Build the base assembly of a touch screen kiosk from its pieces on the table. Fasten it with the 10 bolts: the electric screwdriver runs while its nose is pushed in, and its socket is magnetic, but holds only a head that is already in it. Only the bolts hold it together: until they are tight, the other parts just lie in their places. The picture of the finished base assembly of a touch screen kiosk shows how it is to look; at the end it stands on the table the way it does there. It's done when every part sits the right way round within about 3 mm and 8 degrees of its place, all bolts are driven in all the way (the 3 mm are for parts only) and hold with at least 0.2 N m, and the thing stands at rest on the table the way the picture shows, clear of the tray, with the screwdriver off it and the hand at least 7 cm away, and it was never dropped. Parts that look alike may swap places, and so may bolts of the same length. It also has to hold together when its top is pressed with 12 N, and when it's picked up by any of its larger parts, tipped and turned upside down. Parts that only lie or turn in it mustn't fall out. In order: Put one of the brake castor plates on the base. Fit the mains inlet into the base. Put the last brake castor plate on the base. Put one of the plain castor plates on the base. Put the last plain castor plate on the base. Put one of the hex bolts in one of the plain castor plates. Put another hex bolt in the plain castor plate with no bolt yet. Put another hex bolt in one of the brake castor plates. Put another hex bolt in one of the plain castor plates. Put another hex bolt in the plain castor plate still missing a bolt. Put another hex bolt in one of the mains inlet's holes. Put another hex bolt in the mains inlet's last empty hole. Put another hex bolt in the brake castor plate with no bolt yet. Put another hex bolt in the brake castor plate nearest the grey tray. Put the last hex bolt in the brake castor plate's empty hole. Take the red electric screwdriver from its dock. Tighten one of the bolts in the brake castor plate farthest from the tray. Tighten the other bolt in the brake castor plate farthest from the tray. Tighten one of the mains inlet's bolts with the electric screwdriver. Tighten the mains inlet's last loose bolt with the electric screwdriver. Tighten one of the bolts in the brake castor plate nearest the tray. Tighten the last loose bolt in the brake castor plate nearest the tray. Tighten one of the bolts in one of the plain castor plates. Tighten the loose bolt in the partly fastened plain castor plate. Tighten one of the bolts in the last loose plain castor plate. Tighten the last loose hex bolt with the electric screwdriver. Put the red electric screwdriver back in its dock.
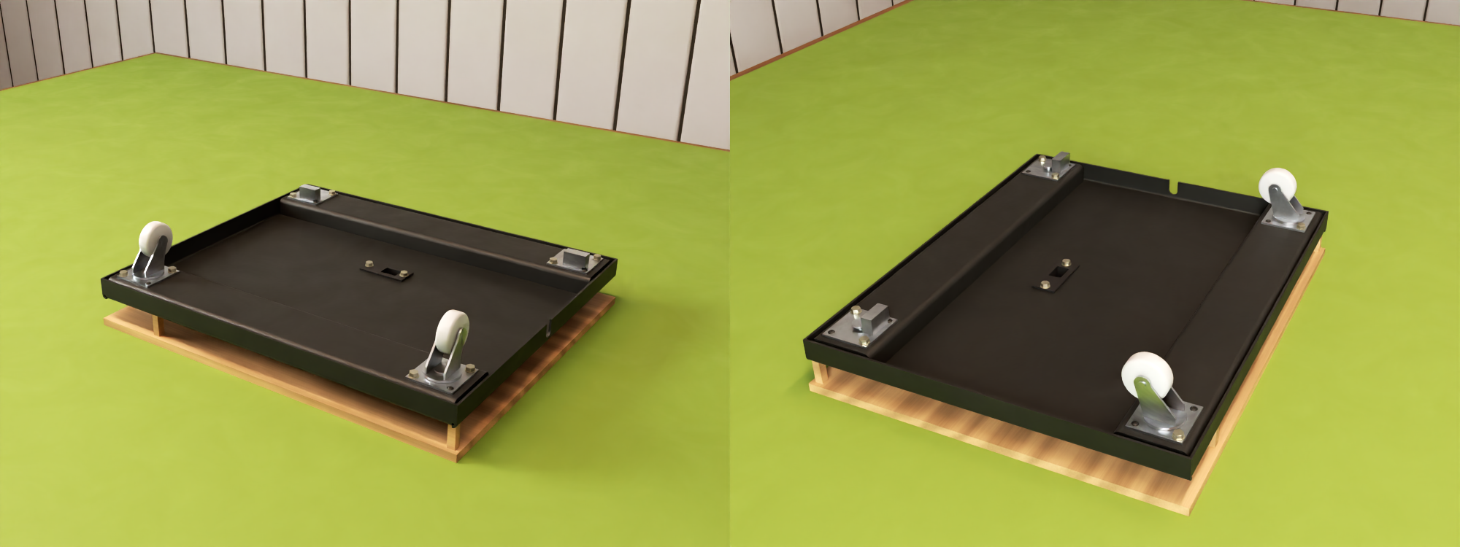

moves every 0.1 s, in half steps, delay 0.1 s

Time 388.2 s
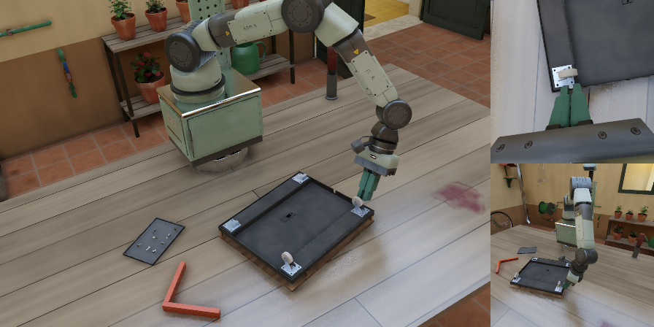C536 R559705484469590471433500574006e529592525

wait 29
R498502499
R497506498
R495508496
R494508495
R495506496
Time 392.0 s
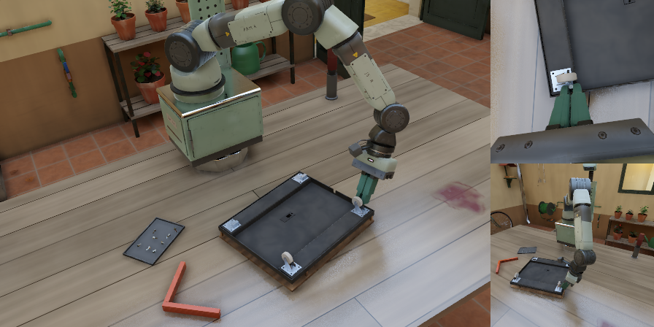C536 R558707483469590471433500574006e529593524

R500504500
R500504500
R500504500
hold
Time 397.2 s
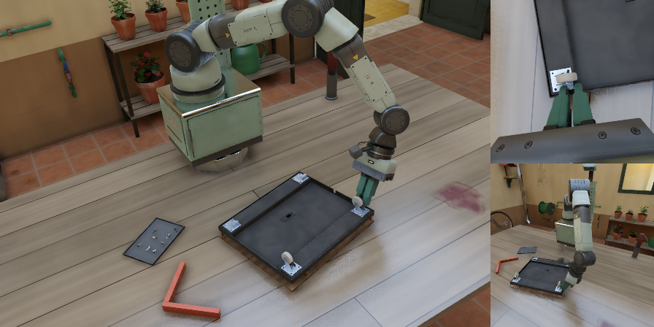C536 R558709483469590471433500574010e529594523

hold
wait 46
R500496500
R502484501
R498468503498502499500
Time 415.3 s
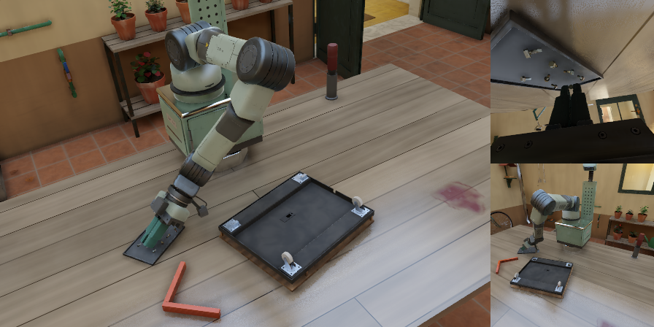C536 R421712463440566456559500419006e502605489

R585466495516500482500
R601472498519498479500
R609478507520498478500
R610480515520498478500
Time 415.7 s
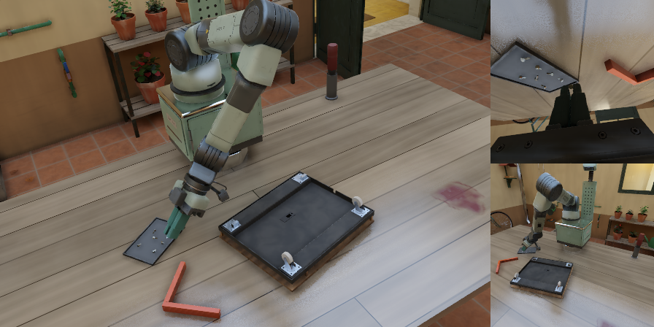C536 R441705462450579464560502420006e506588499

R615480522521498476500
R613480525521498476500
R612482529521498473500
R608486534521498473500
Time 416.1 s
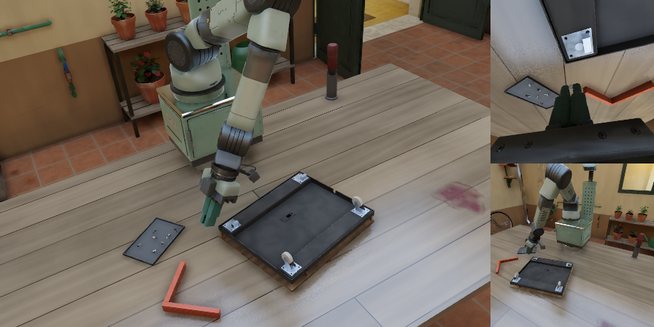C536 R465701468466591477562503421006e508575510

R603492540520498475500
R600496548521496476500
R598496556523496474500
R598494564522498472500
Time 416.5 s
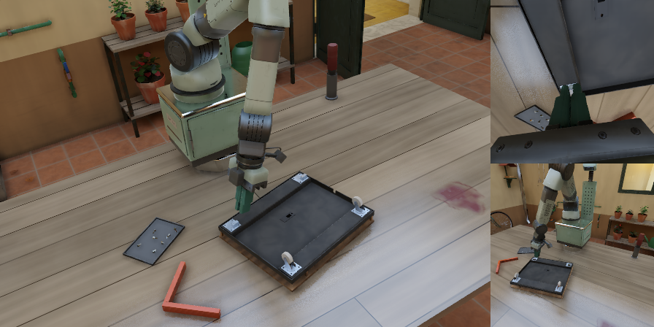C536 R486700477483598490564503423006e505567514

R594494571522498472500
R591498576522498472500
R581502581522498472500
R574506584521498470500
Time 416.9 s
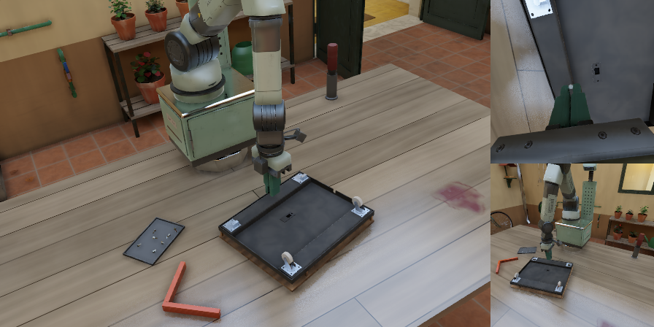C536 R503699491501600503566502425006e499563514

R565514579518498474500
R557522567517498478500
R541526548512498484500
R523526526
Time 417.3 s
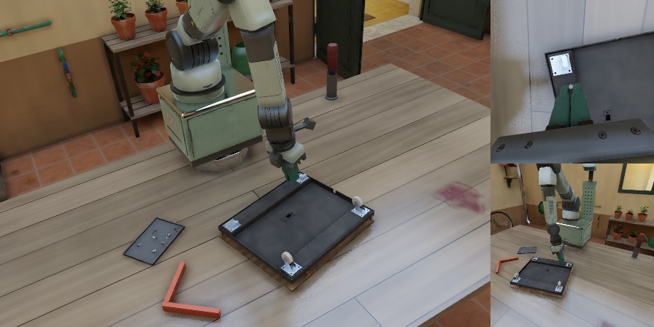C536 R518703507518597517568500426006e488567502

R508518509
R502508501
R500502500
hold
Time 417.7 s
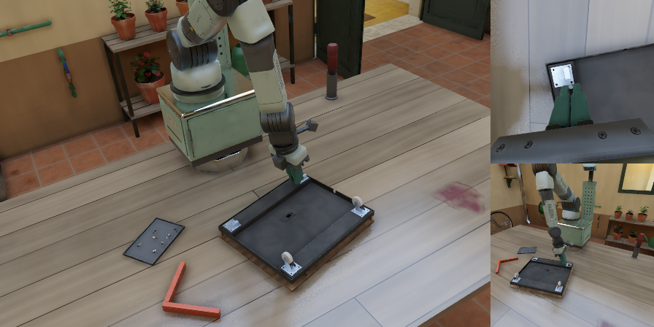C536 R519705508519597517568500426006e488569499

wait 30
R502502501
R503504502
R503506502
R503506502
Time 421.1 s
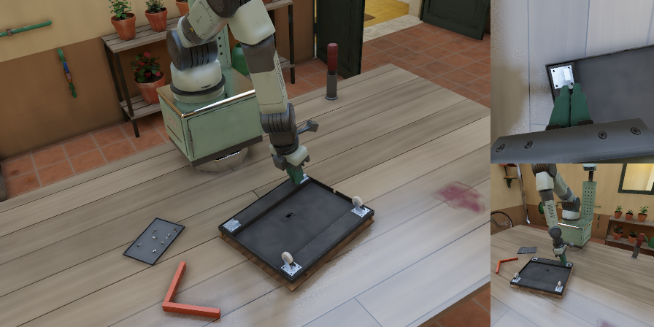C536 R519706509519597517567500426006e488570499

R503506502
hold
R501504498
R501504498
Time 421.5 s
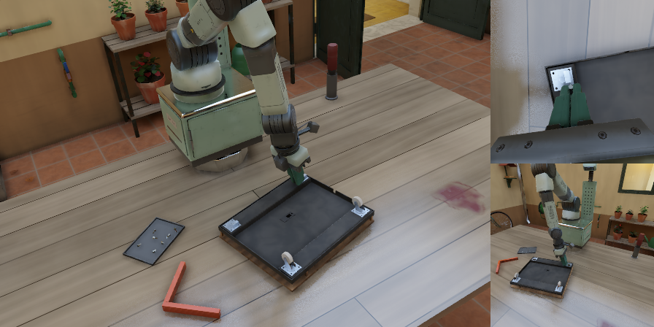C536 R520707509519597517568500426006e488571498

R500504500
R499504502
R499504502
R500504500
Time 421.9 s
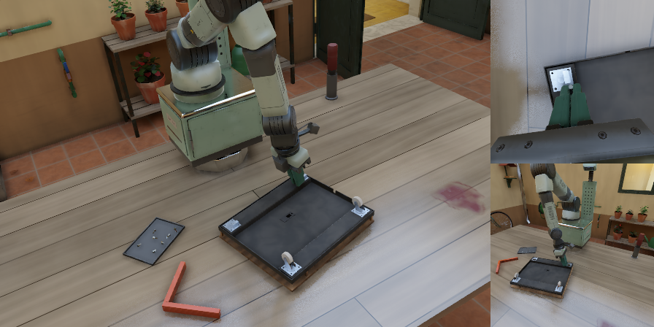C536 R520708509519597517568500426006e488572497

hold
hold
hold
hold
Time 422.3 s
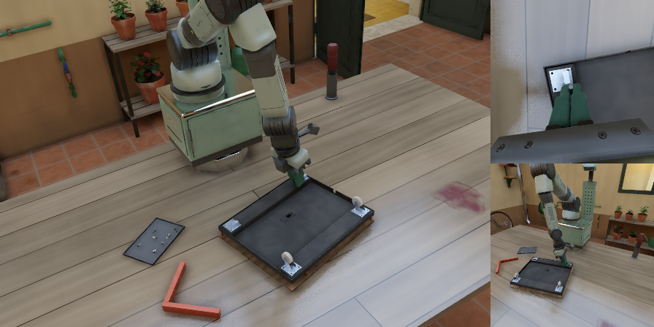C536 R520708509519597517568500426006e488572497

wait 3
R500502500
R500502500500500500514
R500502500500500500504
R500500500
hold
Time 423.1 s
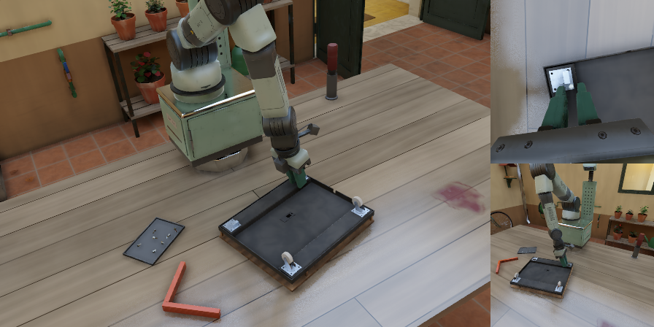C536 R520709509519597517567500426014e488573497

hold
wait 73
R497494498
R494484495
R479476478496500505500
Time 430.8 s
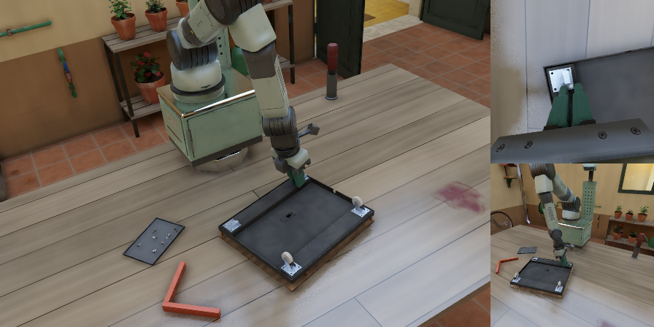C536 R519708509519597517567500426010e488571498

R459474458491500508500
R443476443486498512500
R426480435482498516500
R419486434481498518500
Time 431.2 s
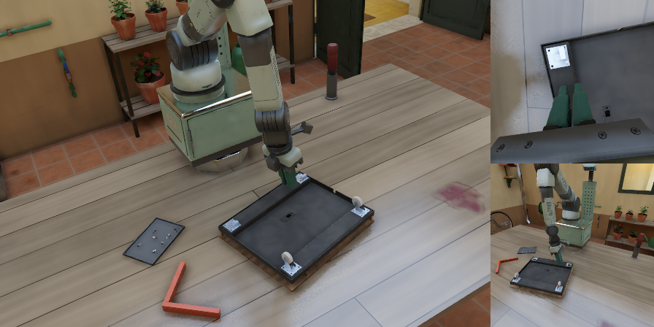C536 R510702499513599510568498427010e489564505

R416488435482498519500
R414490441481498521500
R412490444480498520500
R407492450480498520500
